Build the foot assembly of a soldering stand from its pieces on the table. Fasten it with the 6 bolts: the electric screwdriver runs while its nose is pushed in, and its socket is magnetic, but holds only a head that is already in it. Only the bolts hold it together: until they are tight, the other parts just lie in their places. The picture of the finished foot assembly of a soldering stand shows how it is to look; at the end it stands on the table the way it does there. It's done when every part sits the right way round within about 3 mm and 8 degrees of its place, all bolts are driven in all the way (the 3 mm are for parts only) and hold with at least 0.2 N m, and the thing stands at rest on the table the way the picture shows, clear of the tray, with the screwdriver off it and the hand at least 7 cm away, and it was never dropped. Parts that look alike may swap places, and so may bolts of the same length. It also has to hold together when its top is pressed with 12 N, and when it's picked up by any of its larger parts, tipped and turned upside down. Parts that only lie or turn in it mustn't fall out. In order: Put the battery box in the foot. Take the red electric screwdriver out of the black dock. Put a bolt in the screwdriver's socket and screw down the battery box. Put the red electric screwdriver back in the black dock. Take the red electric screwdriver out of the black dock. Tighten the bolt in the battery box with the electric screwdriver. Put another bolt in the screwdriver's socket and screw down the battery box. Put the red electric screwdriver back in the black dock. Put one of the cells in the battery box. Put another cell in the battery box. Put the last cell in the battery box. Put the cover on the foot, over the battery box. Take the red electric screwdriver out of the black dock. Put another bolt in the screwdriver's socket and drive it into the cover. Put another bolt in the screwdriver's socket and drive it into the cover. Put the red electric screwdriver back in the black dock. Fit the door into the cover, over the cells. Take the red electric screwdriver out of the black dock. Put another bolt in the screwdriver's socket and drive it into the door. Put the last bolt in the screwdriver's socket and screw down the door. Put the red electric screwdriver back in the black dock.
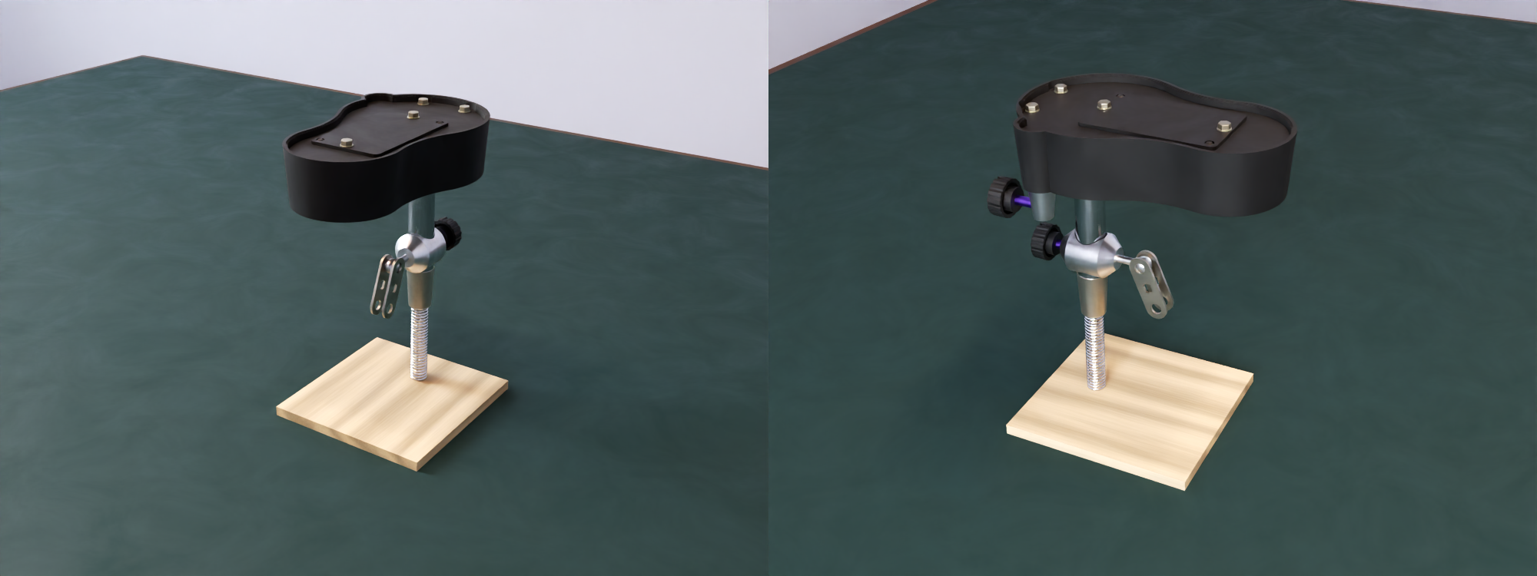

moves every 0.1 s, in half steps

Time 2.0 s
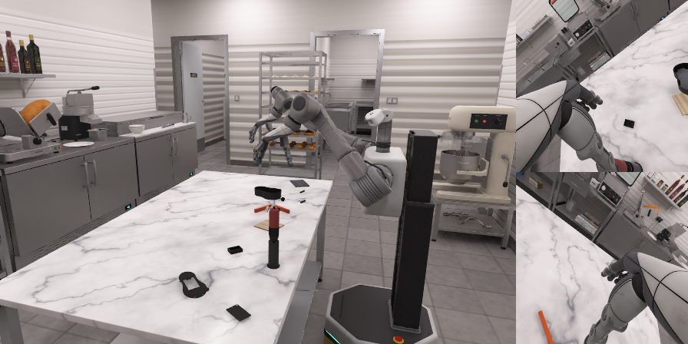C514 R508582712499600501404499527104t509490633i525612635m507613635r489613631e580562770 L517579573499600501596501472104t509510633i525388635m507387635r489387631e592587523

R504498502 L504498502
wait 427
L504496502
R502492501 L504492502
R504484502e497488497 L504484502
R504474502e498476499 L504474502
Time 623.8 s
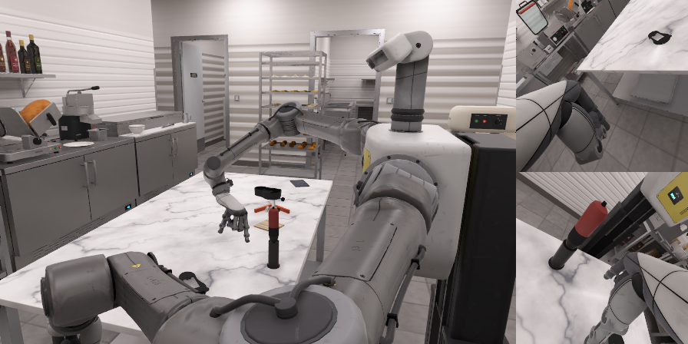C514 R481638546492599488579499439073t509490633i517611635m507547580r489544571e533540579 L431624379499600502562502422000t522453587i519449634m507453580r489457571e514558305

Rt501503501i500499500
R499494497500502500500
R492486494503506499500
R478476486504510500500t501504500i500500499
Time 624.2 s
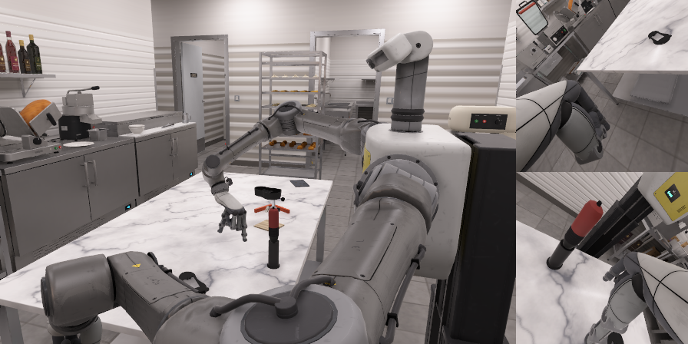C514 R479637545492599490577499437067t509493634i517605636m507547580r489544571e533539579 L431624379499600502562502422000t522453587i519449634m507453580r489457571e514558305

R463470479507514499500t501507500i499498499
R446472469510520498500t501509500i499495499
R433480459510524498500t502509500i500497498e447498452
R426496456510524498500t502510497i500497498
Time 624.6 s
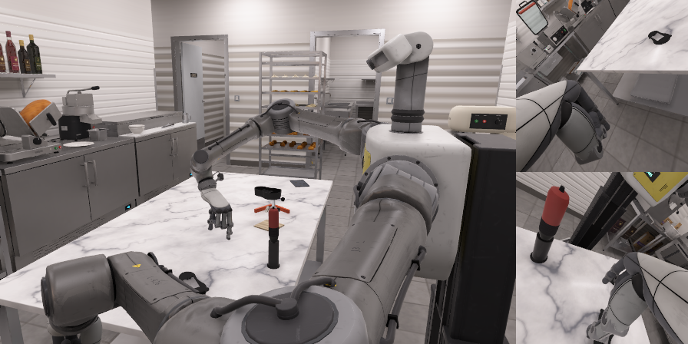C514 R467632538493600497567503426052t511505634i516598636m507547580r489544571e526537573 L431624379499600501562502422000t522453587i519449634m507453580r489457571e514558305

R421508456512524499500t502510494i500496499
R423524457512526499500t502510491i500493496e435532431
R424536459512526499500t502510491i500491493
R431546463512524499500t501504495i500491490 L504498502
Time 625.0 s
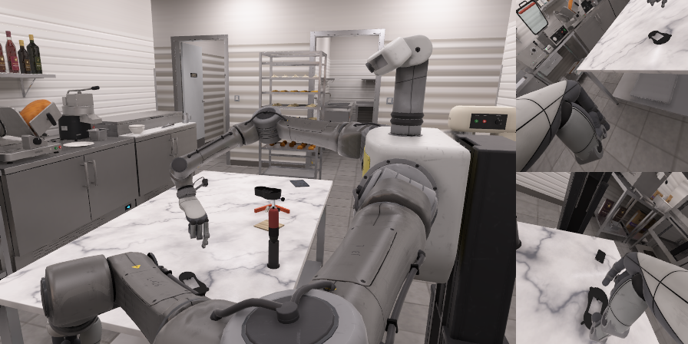C514 R450638530496600507553508415033t514518624i516588630m507547580r489544571e513543559 L431624379499600501562502422000t522453587i519449634m507453580r489457571e514559305

R439554466512524499500t500502497i500491492
R451560473509522500500i500496495e458562428
R461562480509520500500i500496499
R473556486508518501500t500501500i500498500
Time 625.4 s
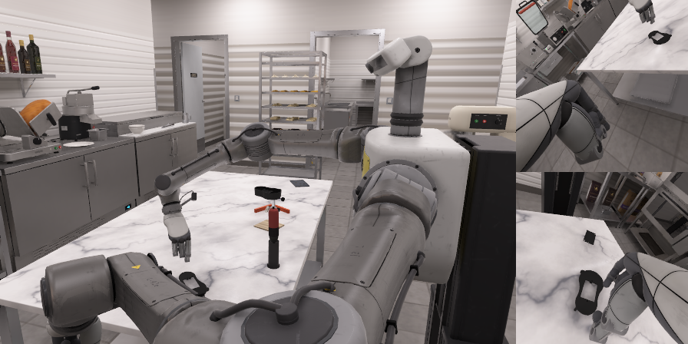C514 R440650524501599514539512409030t514518622i516581624m507547580r489544571e504555545 L431624379499600502562502422000t522453587i519449634m507453580r489457571e514559305

R483548490508516501500t500502500
R491536496505510502500t500500501i500499500
R496526498504506502500t500505500i501494498m500500499r500500499e492528468
R502512501t501510499i502489497m500500496r500500497
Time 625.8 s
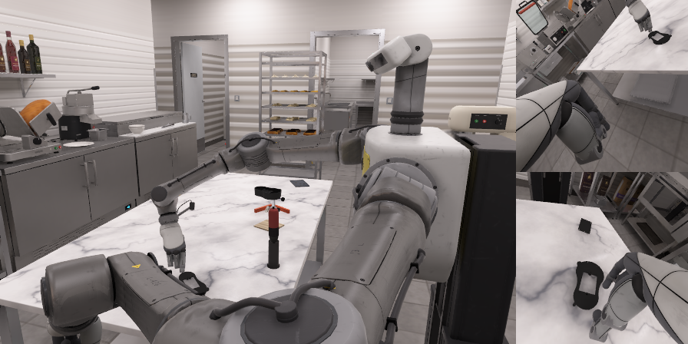C514 R437657523502599517532516407024t515522622i517576622m507547579r489544571e502562538 L431624379499600502562502422000t522453587i519449634m507453580r489457571e514559305

Rt501512497i502488496r500500497
R506502501t500498500i499506502m500500502r500500501
Rm500500502r500500503
Rm500500502
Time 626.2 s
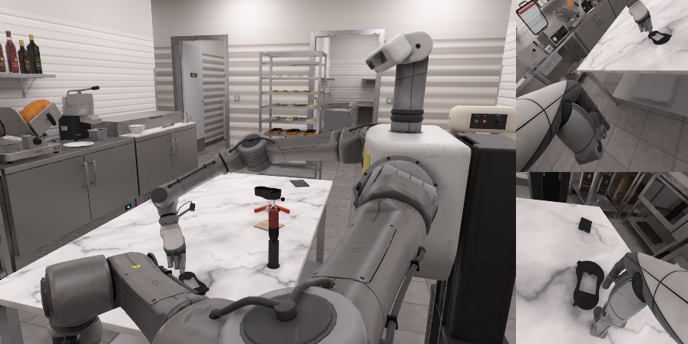C514 R438658523501598517533516407024t515523622i517579624m507547579r489544571e502562538 L431624379499600502562502422000t522453587i519449634m507453580r489457571e514558305

Rm500500501
hold
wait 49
R505504502
R507514503
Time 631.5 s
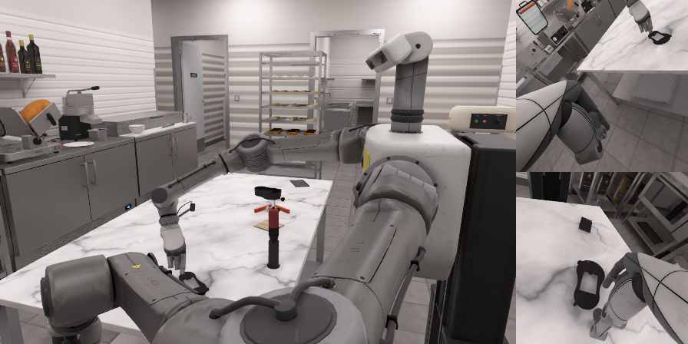C514 R438659523501599517532516407025t515522622i517580624m507547580r489544572e502563538 L431624379499600502562502422000t522453587i519449634m507453580r489457571e514558305

R513528506500502500500
R516536507
R515532507
R509524504
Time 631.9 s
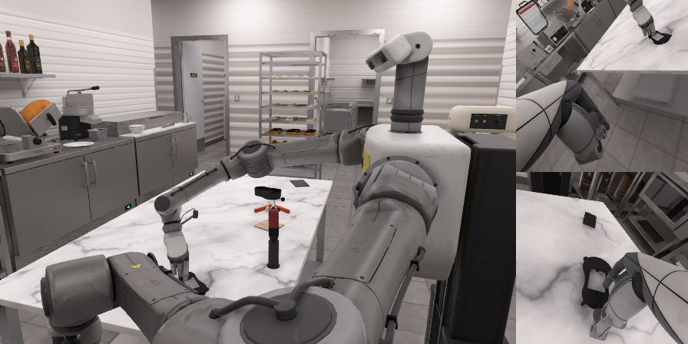C514 R440666525502599517532516406025t515522622i517580624m507547580r489544572e503568538 L431624379499600502562502422000t522453587i519449634m507453580r489457571e514558305

R505512502
R504506502
R504502502
hold
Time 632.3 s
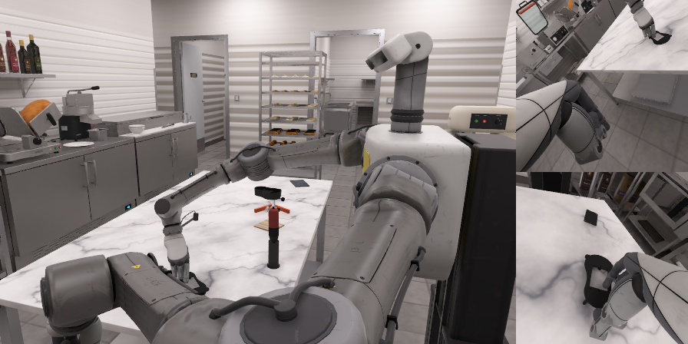C514 R440668525502599517532516407025t515522622i517580624m507547580r489544572e503570537 L431624379499600502562502422000t522453587i519449634m507453580r489457571e514558305

hold
Rt500502500i500498500
Rt501505500i501494500
Rt501509500i501491500
Rt501505500i501495500
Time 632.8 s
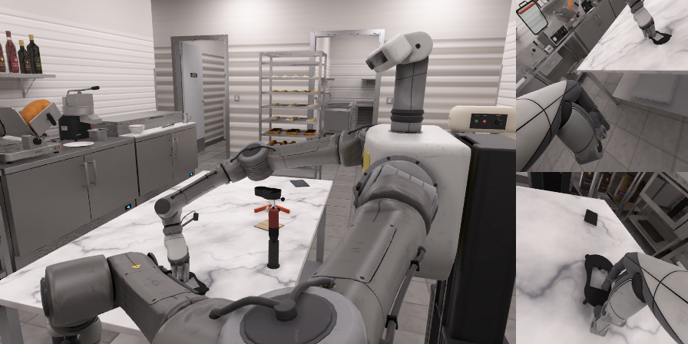C514 R440667525501598517532516407017t516527622i517574624m507547580r489544572e503570537 L431624379499600502562502422000t522453587i519449634m507453580r489457571e514558305

Rt500499500i500499500
R504498500t500502499i500496498m500500499r500500499
Rt500505499i500494498m500500496r500500497
Rt500505499i501495498
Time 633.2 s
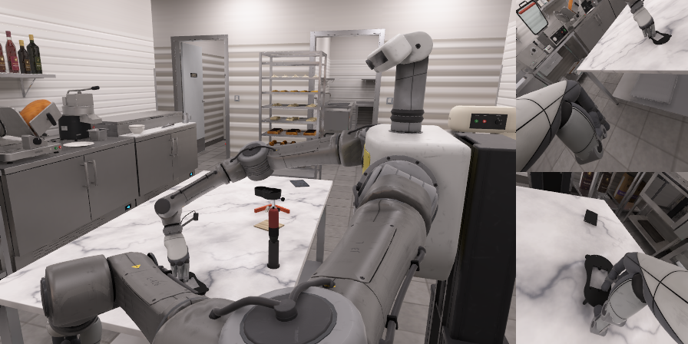C514 R440667525501598517532516407016t516527622i518572623m507547577r489544570e503570537 L431624379499600502562502422000t522453587i519449634m507453580r489457571e514558305

Rt500505499m500500497r500500497
Rt500505499m500500497r500500497
Rt500505499m500500497r500500497
Rt500505499i500496499m500500497r500500497
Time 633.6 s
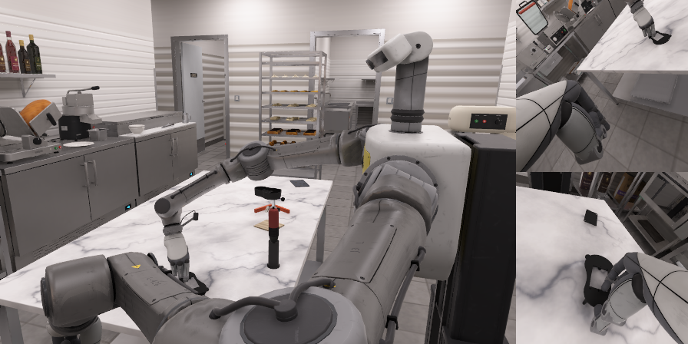C514 R440667525501598517532516407016t516528622i518572623m507547573r489544566e503570537 L431624379499600502562502422000t522453587i519449634m507453580r489457571e514558305

Rt500505499m500500497r500501497
Rt500505499m500500497
R504498500t500505500m500501498r500501498
R504496500r500501499
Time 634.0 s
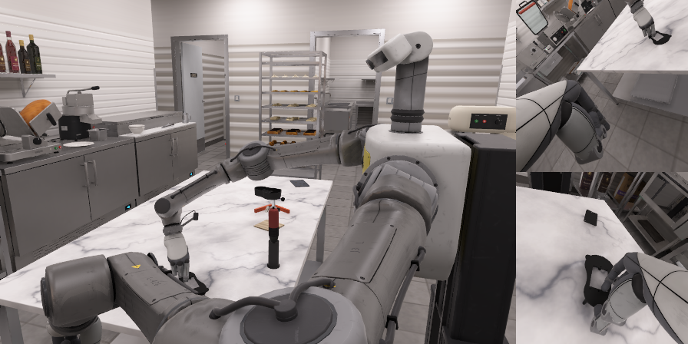C514 R440667525501598517532516407016t516528622i518572623m507548570r489545563e503570537 L431624379499600502562502422000t522453587i519449634m507453580r489457571e514558305

R504488502r500501499
R504476502t500504499
R505456502496496498500t500504499e496480498
R507438503492494494500t500504499
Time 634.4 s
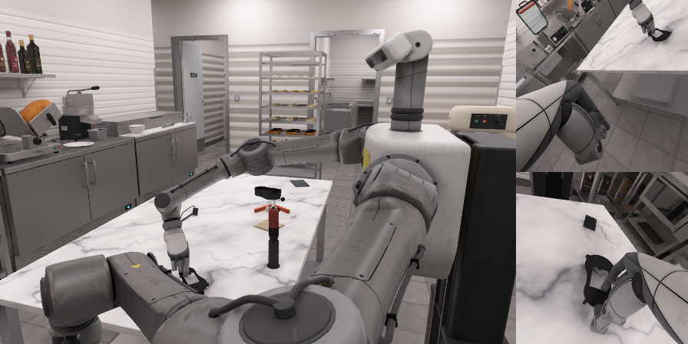C514 R440661525502599516534514407016t516528622i518572623m507548570r489546562e503566539 L431624379499600502562502422000t522453587i519449634m507453580r489457571e514558305

R505424502488492492500t500504499
R507418499485488489500t500504499
R511410496484486486500t500504499
R514406493486486487500t500504499
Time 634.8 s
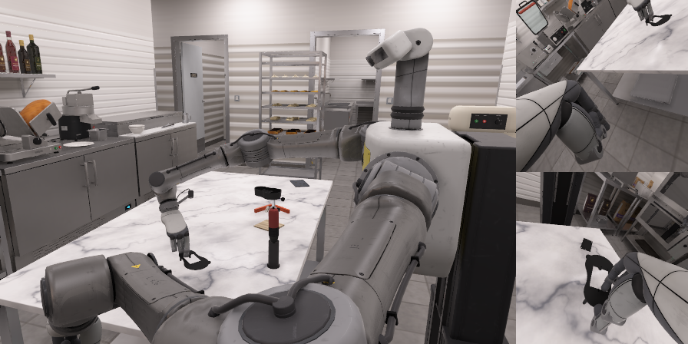C514 R441644524509599506542502409015t516529622i518572623m507548570r489546562e503560540 L431624379499600502562502422000t522453587i519449634m507453580r489457571e514558305

R517404492491486491500t500504499
R522402490494484493500t500504499
R526406490495484496500t500504499
R528418486497484497500t500504499e506446511
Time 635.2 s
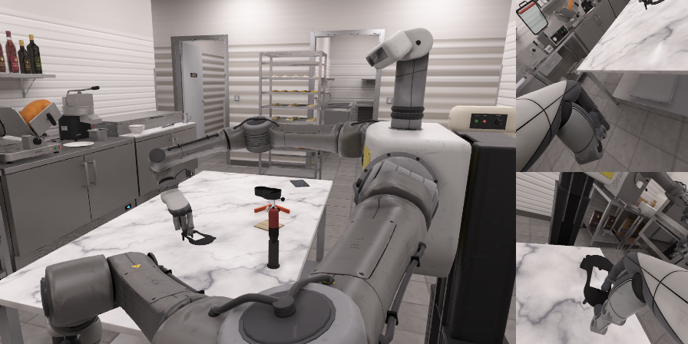C514 R445625522511599503552497415015t516529622i518572623m507548570r489546562e504549546 L431624379499600502562502422000t522453587i519449634m507453580r489457571e514558305

R529436484499486497500t500504499 Le495510502
R530454483501488498500t500504499e506466505
R528478486501490498500t500504499
R520484489498492499500t500504499
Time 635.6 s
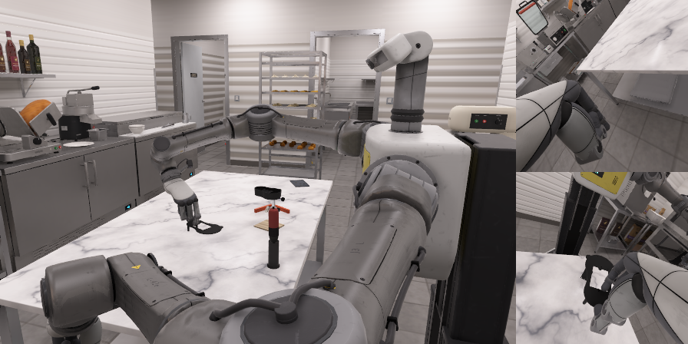C514 R450616518511599505559497419015t516529622i518572623m507548570r489546562e507540549 L431624379499600502562502422000t522453587i519449634m507453580r489457571e514559305

R516496494t500504499
Rt500504499
Rt500504499
Rt500504499
Rt500504499
